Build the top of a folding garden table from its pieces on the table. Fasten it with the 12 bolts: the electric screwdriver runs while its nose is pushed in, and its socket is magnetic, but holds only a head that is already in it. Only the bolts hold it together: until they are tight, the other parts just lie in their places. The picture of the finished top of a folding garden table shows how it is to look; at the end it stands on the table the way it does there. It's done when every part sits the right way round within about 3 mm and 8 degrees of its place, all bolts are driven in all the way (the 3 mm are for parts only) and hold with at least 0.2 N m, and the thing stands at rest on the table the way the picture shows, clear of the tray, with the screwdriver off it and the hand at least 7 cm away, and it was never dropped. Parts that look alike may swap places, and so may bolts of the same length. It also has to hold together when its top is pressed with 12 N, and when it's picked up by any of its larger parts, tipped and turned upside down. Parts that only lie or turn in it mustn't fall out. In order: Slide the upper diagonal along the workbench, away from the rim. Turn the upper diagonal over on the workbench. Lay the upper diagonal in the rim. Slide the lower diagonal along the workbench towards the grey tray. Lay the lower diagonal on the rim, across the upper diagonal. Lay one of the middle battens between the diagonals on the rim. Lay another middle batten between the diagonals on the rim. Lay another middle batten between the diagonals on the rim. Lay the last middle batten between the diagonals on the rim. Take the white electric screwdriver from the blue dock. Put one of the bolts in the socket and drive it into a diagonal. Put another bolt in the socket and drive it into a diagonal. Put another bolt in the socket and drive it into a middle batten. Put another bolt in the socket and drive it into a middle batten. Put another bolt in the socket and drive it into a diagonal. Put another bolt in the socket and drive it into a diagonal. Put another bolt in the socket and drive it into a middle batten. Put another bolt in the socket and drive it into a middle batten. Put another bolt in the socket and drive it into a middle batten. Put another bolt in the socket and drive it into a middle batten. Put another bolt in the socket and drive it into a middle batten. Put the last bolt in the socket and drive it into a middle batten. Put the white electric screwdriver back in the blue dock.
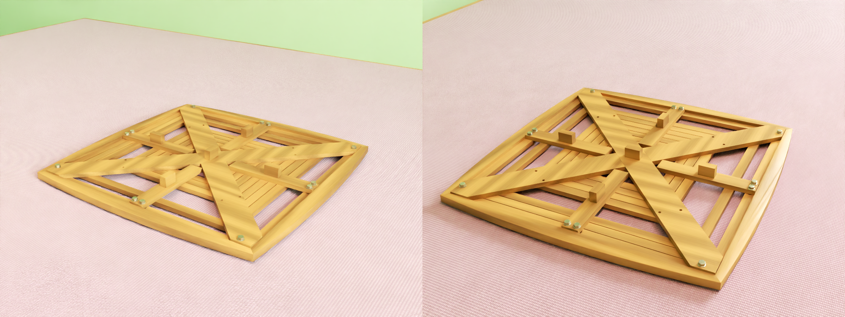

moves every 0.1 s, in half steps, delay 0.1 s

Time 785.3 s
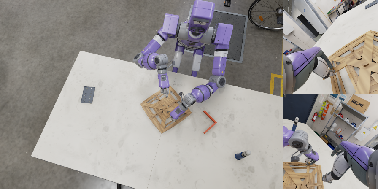C566 R529844407503597474509474404049t515503624i515590625m506544574r490540566e487857478 L546900379497600494579507561000t515464624i516445626m506456569r490459561e627870437

hold
hold
hold
hold
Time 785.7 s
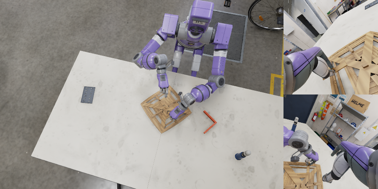C566 R528844407503597474509474404049t515503624i515590625m506544574r490540566e486857478 L545900379497600494579507561000t515464624i516445626m506456569r490459561e626870437

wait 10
R498502499
R486516493 L499504502
R468536487 L496508505
R450560479 L493514506
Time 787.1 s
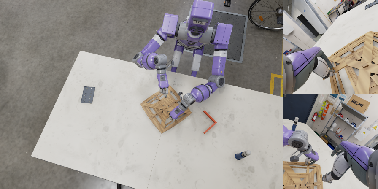C566 R527845406503597474509474404049t515503624i515590625m506544574r490540566e486858479 L545900379497600494579507561000t515464624i516445626m506456569r490459561e626870437

R438574473 L492516507
R431584467 L494518508
R431584467 L494518508
R432582470 L493516506
